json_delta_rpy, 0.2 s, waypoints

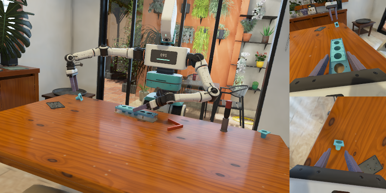R 293 -673 88, -7 20 -98, 95 32 0, 58. L 373 -82 59, -11 -88 -47, -99 13 0, 76. Base. Camera 1725 430 500, -92 -32 -23, -35 93 10

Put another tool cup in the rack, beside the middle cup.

{"right": {"position": {"x": -1.3, "y": 3.9, "z": -12.0}}, "left": {"position": {"x": -0.1, "y": 0.1, "z": 0.1}}}
